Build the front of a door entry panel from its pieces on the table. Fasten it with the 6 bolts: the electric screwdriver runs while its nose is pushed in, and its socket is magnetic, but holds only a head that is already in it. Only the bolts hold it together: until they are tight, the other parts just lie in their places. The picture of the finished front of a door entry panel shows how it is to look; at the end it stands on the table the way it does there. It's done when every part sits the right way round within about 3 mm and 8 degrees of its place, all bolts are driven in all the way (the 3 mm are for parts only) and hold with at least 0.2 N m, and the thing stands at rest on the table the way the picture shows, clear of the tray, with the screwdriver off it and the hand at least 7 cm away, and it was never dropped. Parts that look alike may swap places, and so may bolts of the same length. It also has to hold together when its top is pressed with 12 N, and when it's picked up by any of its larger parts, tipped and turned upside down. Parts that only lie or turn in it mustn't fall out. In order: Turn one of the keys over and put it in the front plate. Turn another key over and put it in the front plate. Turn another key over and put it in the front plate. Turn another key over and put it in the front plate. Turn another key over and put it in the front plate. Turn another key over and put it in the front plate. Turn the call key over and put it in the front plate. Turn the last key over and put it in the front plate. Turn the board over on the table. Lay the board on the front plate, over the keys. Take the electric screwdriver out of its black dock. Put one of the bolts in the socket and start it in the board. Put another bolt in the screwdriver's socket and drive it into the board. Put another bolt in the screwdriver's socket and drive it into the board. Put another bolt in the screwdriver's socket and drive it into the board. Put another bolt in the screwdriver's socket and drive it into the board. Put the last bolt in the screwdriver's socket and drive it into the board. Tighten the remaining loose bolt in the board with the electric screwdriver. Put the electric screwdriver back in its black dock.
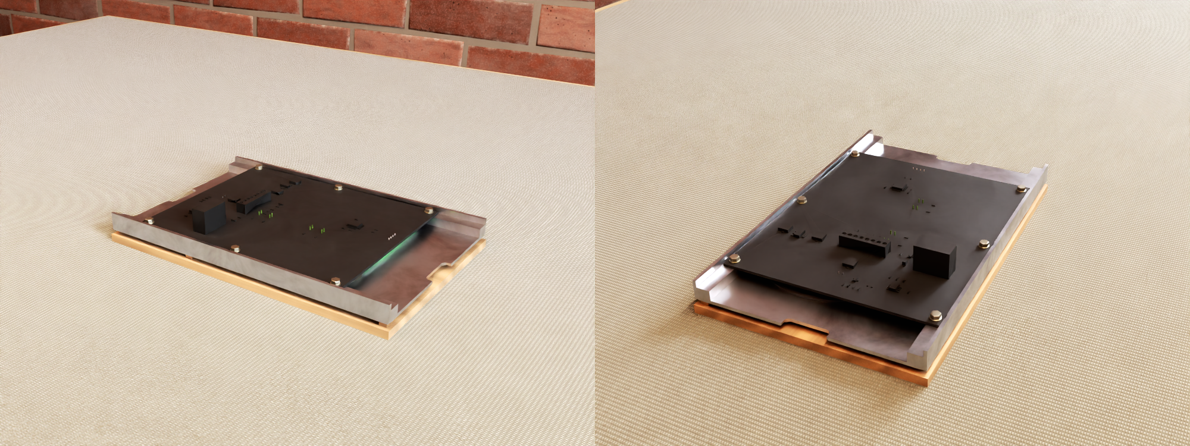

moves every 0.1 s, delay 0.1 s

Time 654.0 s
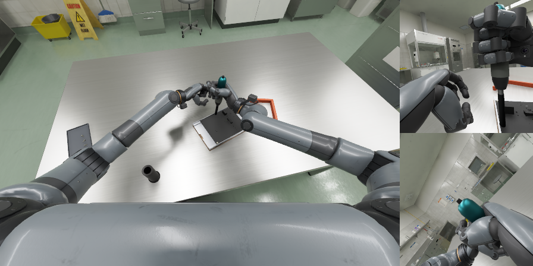C560 R505606364400496503504499600000t538559605i524538569m506536569r487533563e610585275 L511637379571570505460546421001t518466607i525442609m506456575r487460567e421603283 E500560

Ri500509488m501508491r500509492
Ri500509488m501508491r500509491
Ri500509488m501507490r500509491
Ri500509488m501507490r500509491
Ri500509488m501507490r500509491
Ri500509488m501507490r500509491
Ri500509488m501507490r500509491
Ri500509487m501507490r500509491
Ri500509487m501507490r500509491
Ri500509488m501507490r500509491
Ri500509488m501507490r500509491
Ri500509487m501507490r500509491
Ri500509487m501507490r500509491
Ri500509487m501507490r500509491
Ri500509488m501507490r500509491
Ri500509488m501507490r500509491
Ri500509487m501507490r500509491
Ri500509487m501507490r500509491
Ri500509487m501507490r500509491
Ri500509487m501507490r500509491
Ri500509487m501507490r500509491
Ri500509487m501507490r500509491
Ri500509487m501507490r500509491
Ri500509488m501507490r500509491
Ri500509488m501507490r500509491
Ri500509487m501507490r500509491
Ri500509487m501507490r500509491
Ri500509487m501507490r500509491
Ri500509487m501507490r500509491
Ri500509487m501507490r500509491
Ri500509487m501507490r500509491
Ri500509487m501507490r500509491
Ri500509487m501507490r500509491
Ri500509487m501507490r500509491
Ri500509487m501507490r500509491
Ri500509487m501507490r500509491
Ri500509487m501507490r500509490
Ri500509487m501507490r500509490
Ri500509488m501507490r500509491
Ri500509488m501507490r500509491
